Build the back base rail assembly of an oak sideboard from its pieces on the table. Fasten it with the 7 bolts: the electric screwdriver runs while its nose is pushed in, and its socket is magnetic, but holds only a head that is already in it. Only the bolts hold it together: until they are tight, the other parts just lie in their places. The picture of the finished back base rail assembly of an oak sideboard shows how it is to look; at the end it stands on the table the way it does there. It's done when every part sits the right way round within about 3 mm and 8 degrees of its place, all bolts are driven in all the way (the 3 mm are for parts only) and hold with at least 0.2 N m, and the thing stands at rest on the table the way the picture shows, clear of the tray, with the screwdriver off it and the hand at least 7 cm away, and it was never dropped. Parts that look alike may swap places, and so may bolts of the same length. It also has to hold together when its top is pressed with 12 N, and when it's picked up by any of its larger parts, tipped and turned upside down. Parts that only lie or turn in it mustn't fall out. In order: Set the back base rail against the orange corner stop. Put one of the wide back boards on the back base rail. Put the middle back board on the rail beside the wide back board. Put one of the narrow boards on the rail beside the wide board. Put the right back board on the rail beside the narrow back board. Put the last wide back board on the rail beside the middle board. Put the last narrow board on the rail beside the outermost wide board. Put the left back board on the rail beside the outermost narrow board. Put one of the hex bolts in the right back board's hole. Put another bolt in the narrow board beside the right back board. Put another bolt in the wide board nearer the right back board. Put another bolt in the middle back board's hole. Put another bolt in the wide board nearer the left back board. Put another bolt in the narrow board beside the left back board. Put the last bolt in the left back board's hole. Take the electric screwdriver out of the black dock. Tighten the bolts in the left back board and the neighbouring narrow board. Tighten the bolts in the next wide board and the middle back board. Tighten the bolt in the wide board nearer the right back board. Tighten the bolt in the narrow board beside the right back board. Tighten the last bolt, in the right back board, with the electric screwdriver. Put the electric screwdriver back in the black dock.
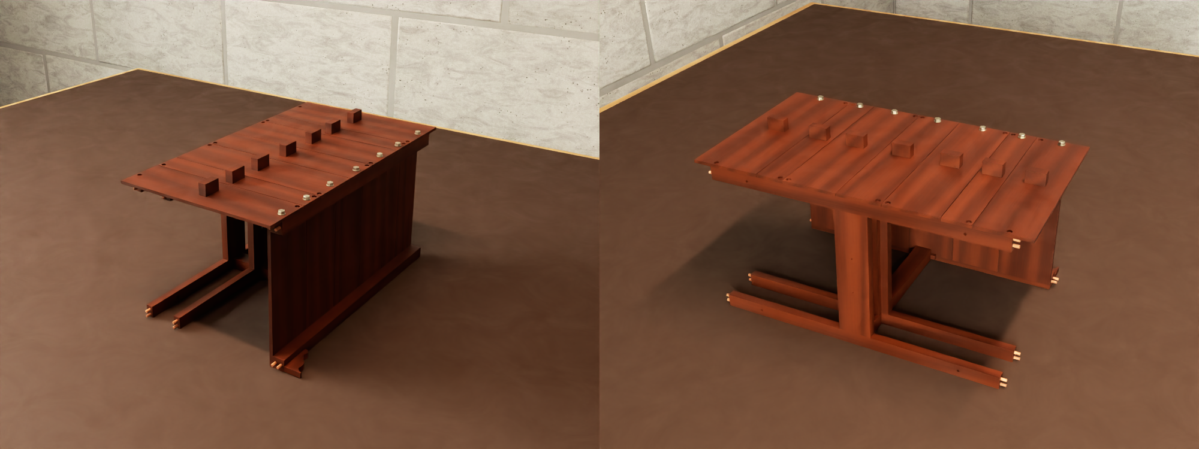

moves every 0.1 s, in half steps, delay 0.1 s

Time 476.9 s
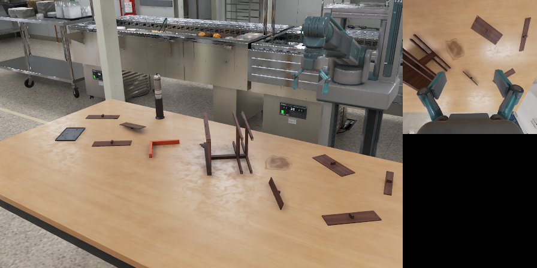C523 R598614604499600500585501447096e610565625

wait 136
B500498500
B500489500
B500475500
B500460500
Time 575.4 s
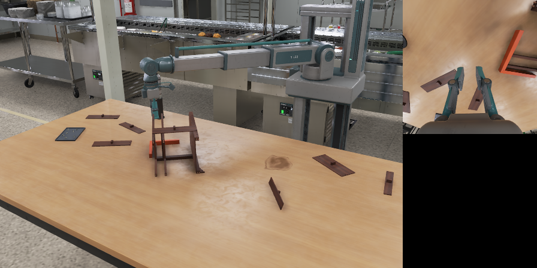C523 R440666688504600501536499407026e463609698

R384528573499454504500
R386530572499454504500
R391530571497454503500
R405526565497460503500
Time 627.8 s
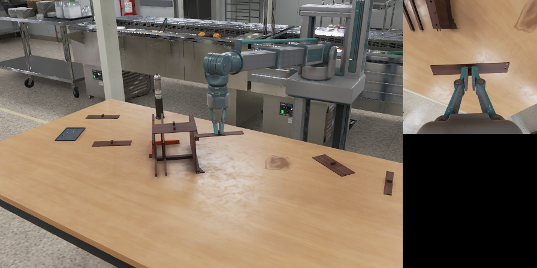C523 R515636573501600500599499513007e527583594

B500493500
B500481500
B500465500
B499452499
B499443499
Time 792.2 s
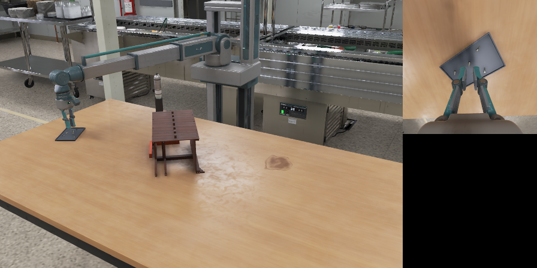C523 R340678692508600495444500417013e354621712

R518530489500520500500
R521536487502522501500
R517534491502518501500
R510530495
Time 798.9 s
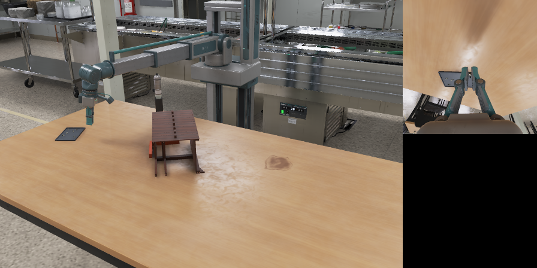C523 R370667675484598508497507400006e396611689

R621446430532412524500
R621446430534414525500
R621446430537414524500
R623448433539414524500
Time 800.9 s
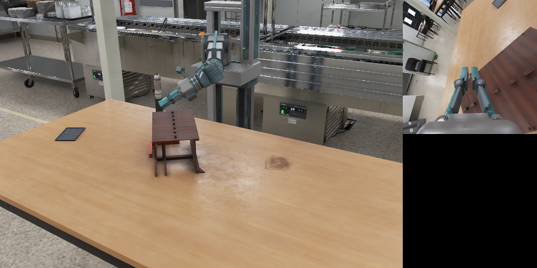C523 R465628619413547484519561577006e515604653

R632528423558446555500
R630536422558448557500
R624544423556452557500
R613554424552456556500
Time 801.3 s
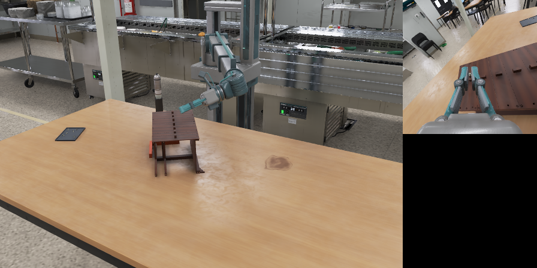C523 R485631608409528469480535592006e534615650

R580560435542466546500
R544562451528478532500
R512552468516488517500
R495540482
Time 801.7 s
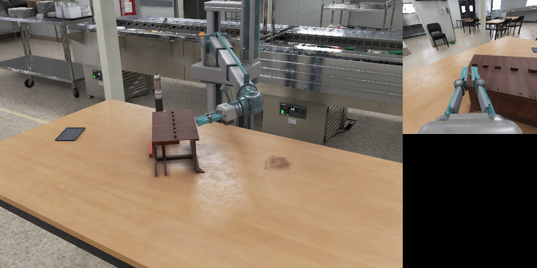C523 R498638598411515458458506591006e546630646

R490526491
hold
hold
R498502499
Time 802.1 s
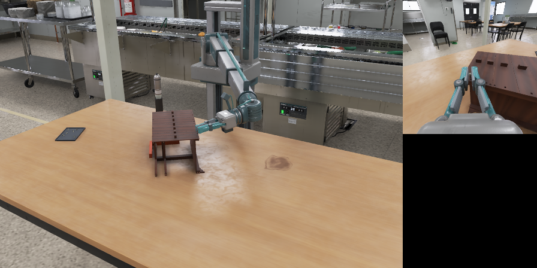C523 R498645595412512455454500589006e546636645

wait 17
R500502500
R500506500499500502500
R499508502
R498508501
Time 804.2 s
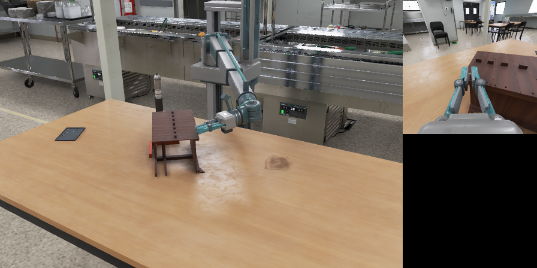C523 R498645595412512455454500589006e545636645

R498506501
R498506499
R500506500
R500506500
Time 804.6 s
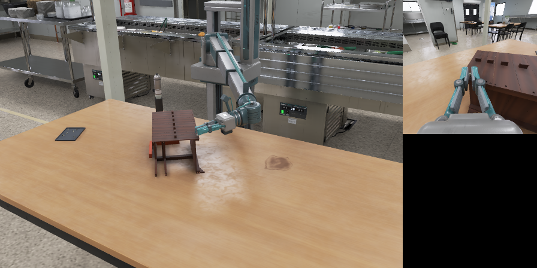C523 R498646595412512455454500589006e545638645

R499506502
R499506502
R499508502
R500500500
hold
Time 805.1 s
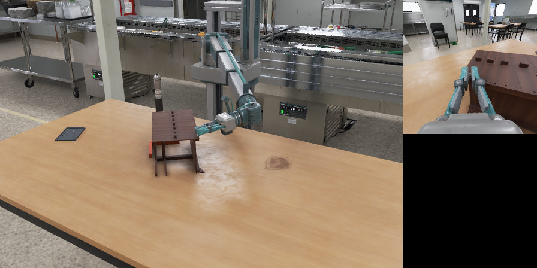C523 R498647595412511455454500589006e545639645

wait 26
R500502500
hold
hold
hold
hold
hold
hold
hold
hold
hold
hold
hold
hold
hold
R500504500
R500506500
hold
hold
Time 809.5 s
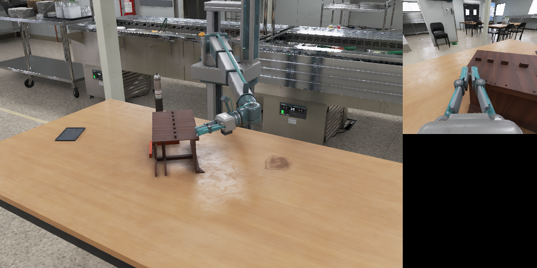C523 R498647595412511455454500589006e545638645

R500502500500500500500
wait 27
R501502498501500498500
R501500498
hold
R501502498
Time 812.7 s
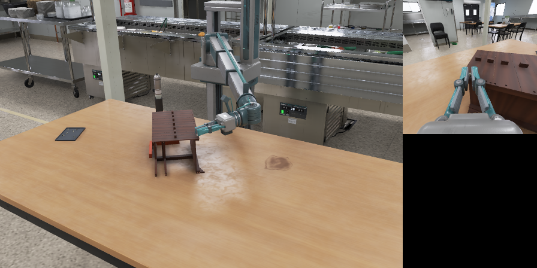C523 R498647595412511455454500589006e545638645

hold
hold
hold
R502502501
hold
hold
hold
R499502502
hold
hold
R498502499
hold
R499504498
hold
R501506498
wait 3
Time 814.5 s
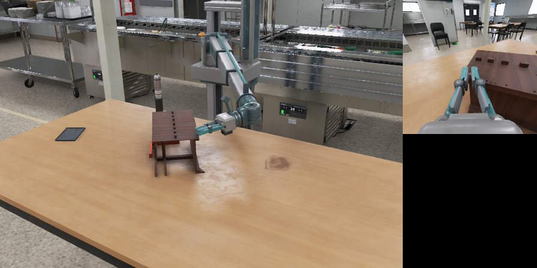C523 R498647595412511455454500589006e545639645

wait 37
R500502500
R500496500
R500486500
R500474500
R484456512492506491500
R461442526482514478500
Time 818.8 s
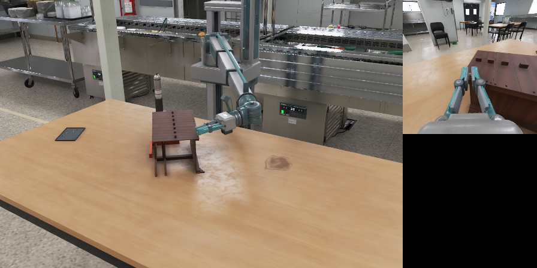C523 R498646595412512455454500589006e545637645

R430436544467524463500
R405436557454534451500
R387442568447542446500
R379454574444548443500
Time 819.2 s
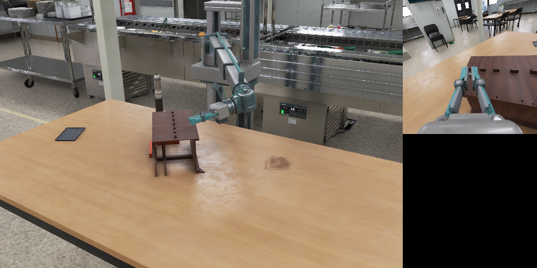C523 R490637600410520461464518592006e539625647

R374466577442552445500
R374478579441556447500
R373490581442558449500
R375500581444560452500
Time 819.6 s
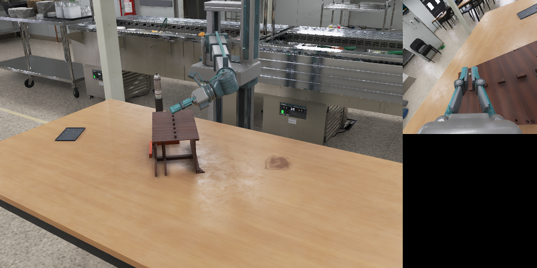C523 R471630611410537476498552586006e522610650

R378512580445564454500
R381524577446566457500
R383534575446568458500
R384540573445570462500
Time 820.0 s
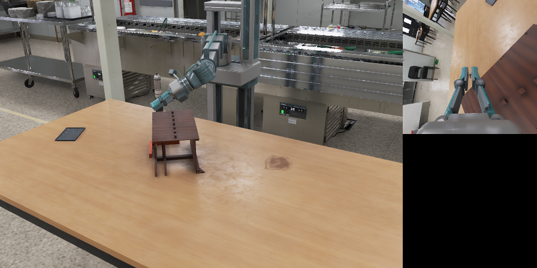C523 R452632623416554491538570561006e501603654

R384544573445572467500
R384548571447574469500
R383552569446576471500
R381554568447576474500
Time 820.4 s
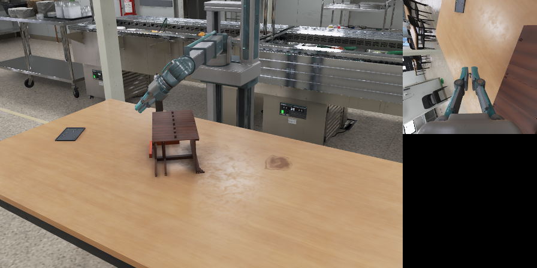C523 R434638635427568502567571520006e480601658

R380554570449578474500
R380552570451580475500
R382552571453580475500
R384552571455582476500
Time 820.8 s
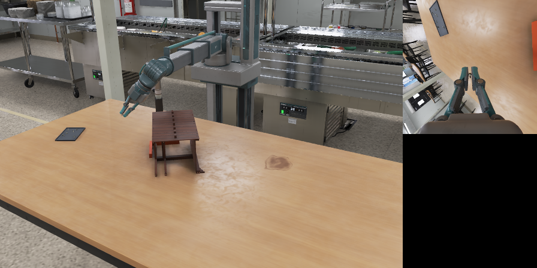C523 R416646645440579509575560472006e457603664

R386552574459582477500
R386552574459584475500
R384552573461586476500
R382552573463586476500
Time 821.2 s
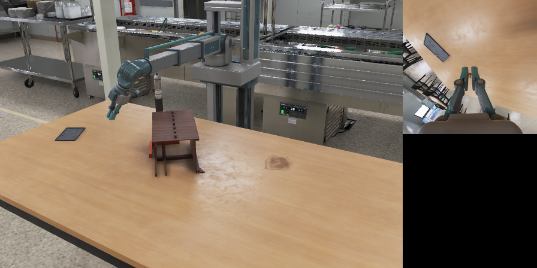C523 R398654656455588512559540430006e434605672

R382552571468586476500
R383554569470588476500
R383554569470588476500
R382554571472590475500
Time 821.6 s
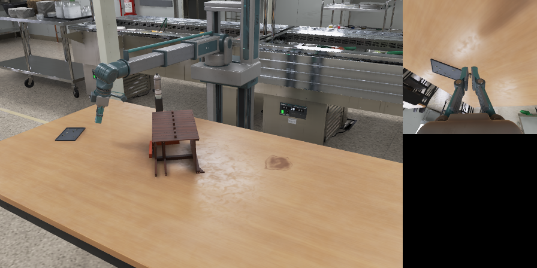C523 R381662667473595512525519405006e409609682

R382554571474590475500
R382552571477590474500
R383552569479590473500
R383550569479588473500
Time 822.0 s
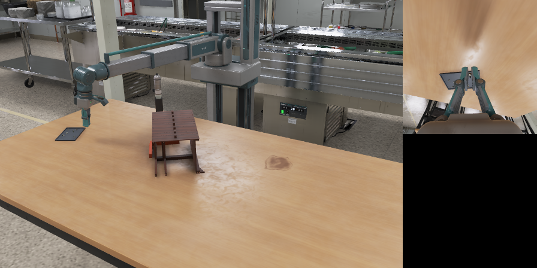C523 R363671678490599506479504402006e384615694

R398550561482578476500
R420550549487560481500
R450546533491540487500
R473538519
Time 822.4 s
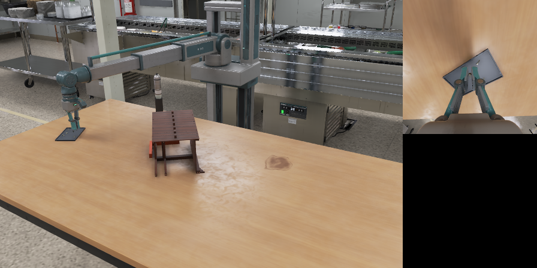C523 R347679687504600498441501419006e362621707

R489530509
R494524505
R498518501
R500514500
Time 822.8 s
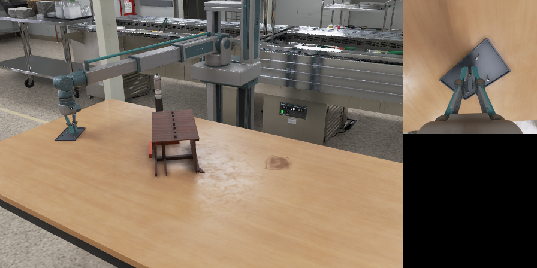C523 R344684690507600495434501425006e357626710

hold
hold
hold
hold
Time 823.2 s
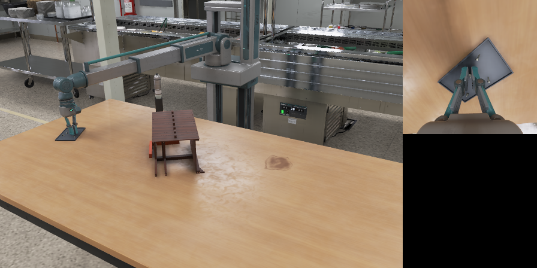C523 R344686690507600495434501425006e357628710

hold
hold
hold
R500500500500500500515
R500500500500500500507
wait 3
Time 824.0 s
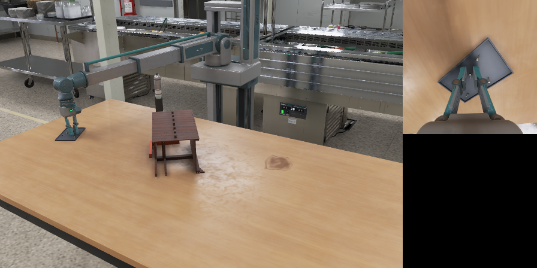C523 R344686690507600495434501425013e357628710

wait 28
R500492500
R500478500
R498466501500498500500
R494460505500494500500
R489464509498486499500
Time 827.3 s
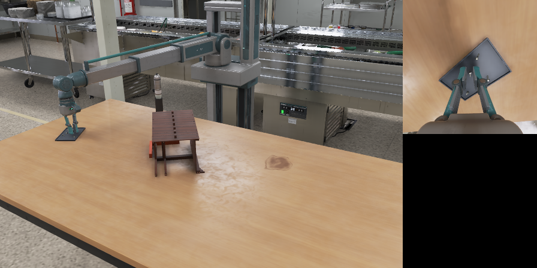C523 R344683690507600495434501425013e357626710

R481470513498476499500
R479480513498474499500
R485488508
hold
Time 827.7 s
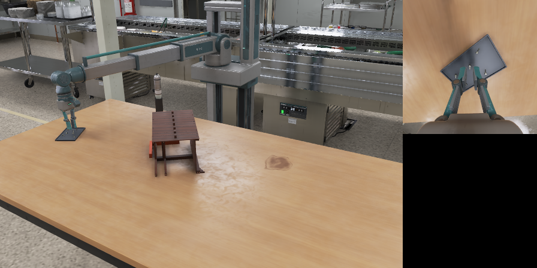C523 R341678691508600495441500419013e355621712

hold
hold
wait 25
R505510497500504500500
R511520493500510500500
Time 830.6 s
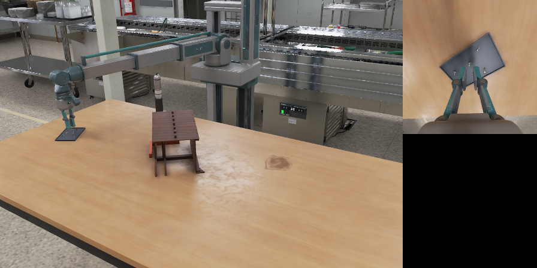C523 R340678692508600495445500417013e354621712

R517532491500516500500
R518536489500518500500
R515534492500514500500
R508530494
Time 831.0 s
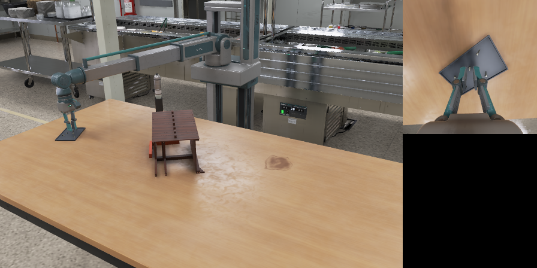C523 R342681691508600495439501420013e356624711

R505522497
R502516499
hold
hold
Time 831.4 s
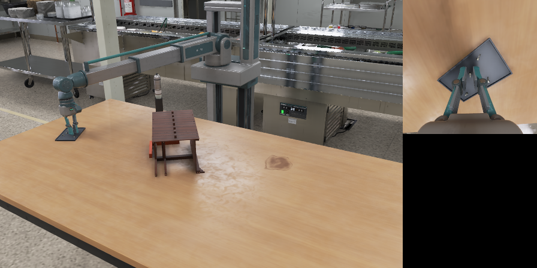C523 R344685690508600495437501423013e357628711

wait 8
R500500500500502500493
R500500500500502500493
R500500500500500500493
hold
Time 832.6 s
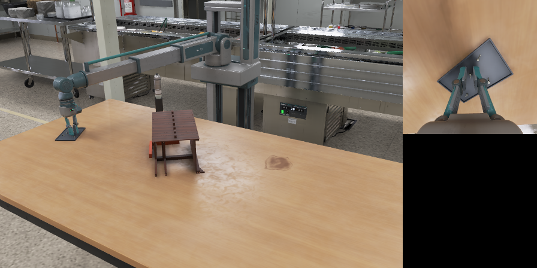C523 R344686690507600494436500423013e357628711

hold
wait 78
R500492500
R503474497501498502500
R517454491503488505500
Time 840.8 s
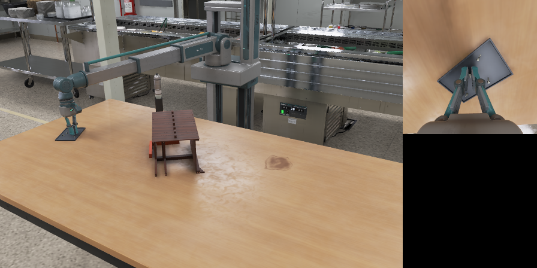C523 R344685690507600495437500423007e357628711

R548440473507466512500
R578438457513444519500
R602442445518426524500
R615444439519416527500
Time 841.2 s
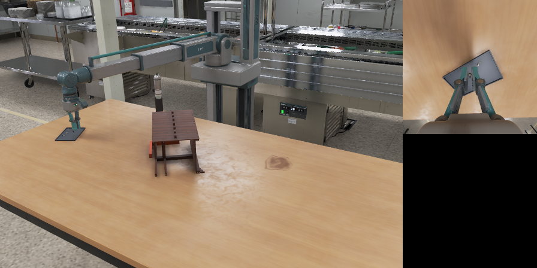C523 R351677686502600499451500413007e364621706

R618446435521412527500
R618442429523410526500
R618442427526410525500
R619442425528412525500
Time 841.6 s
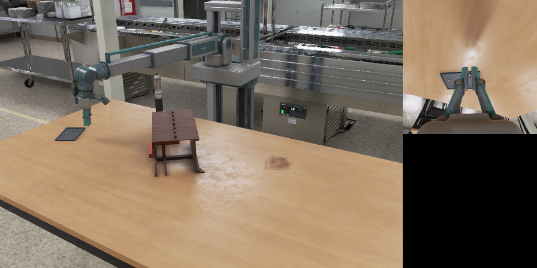C523 R368668676486599507495507400007e388614694

R620444428528412523500
R621442430530412524500
R623442431532412524500
R625442431535414523500
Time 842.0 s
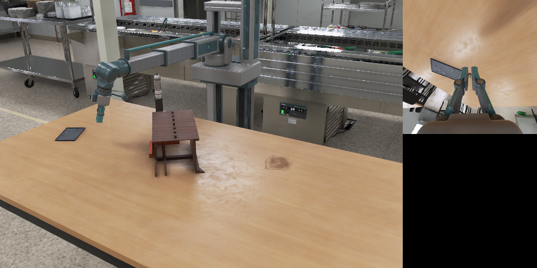C523 R386659665469594512538524411007e413608682

R625446431537414524500
R624446429541416525500
R620446428542416525500
R618446427544418526500
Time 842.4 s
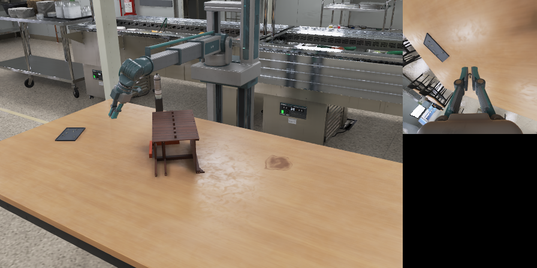C523 R405651654452587511568545442007e438604672

R618446429545420524500
R618446429547420523500
R620444430549422525500
R620444430551424526500
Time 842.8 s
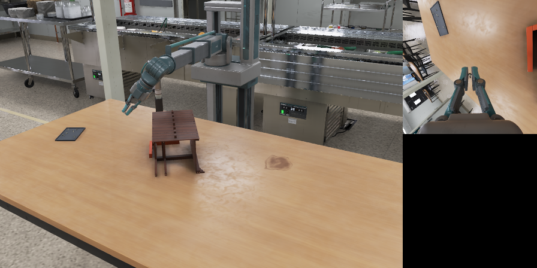C523 R423643643437577507576564487007e462601664

R620446430552424528500
R620448430553426531500
R620452430554428535500
R622456428555430540500
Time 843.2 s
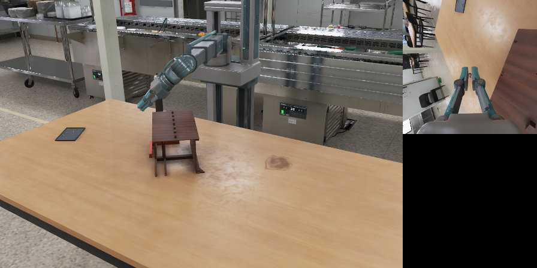C523 R441634633425566499562571534007e485599658

R625462427554432542500
R627470426556434544500
R630480422555436546500
R632492423556440548500
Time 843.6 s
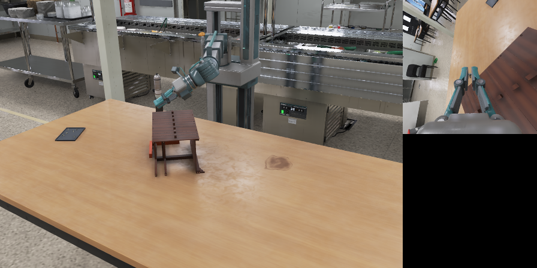C523 R460628621414550487527565571007e507601654

R633506421558442551500
R631520425559444553500
R631534427558448555500
R626542430556450557500
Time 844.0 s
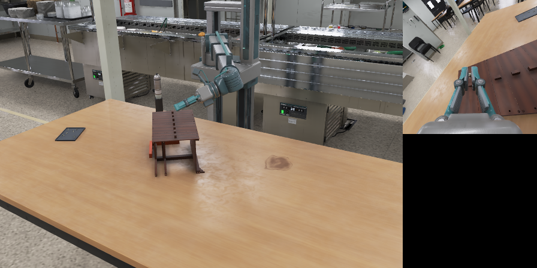C523 R480629610410533472487542590007e528610650

R618554429552456556500
R598562433546462549500
R560564447533474537500
R524558463520484523500
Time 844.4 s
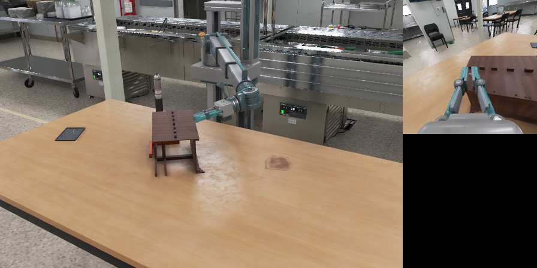C523 R498637599411516458459509591007e544625648

R499546477
R491532487
R492520493
hold
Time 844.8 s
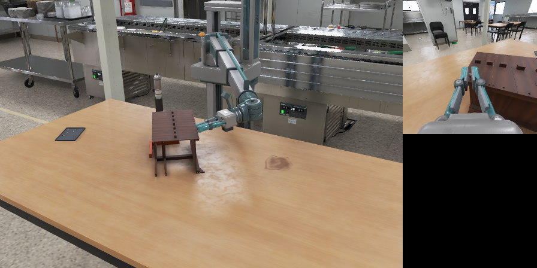C523 R499644595411512455455500589007e546635645

hold
hold
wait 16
R501504498499500502500
R499508498
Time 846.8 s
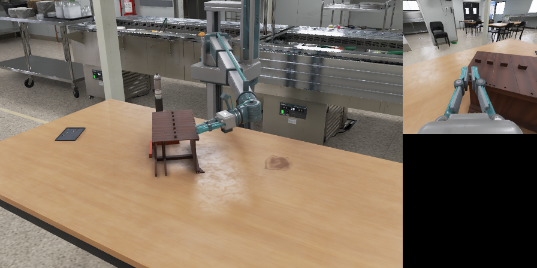C523 R498645595412513455455500589007e545636645

R499510498
R498510499499500502500
hold
R500506500
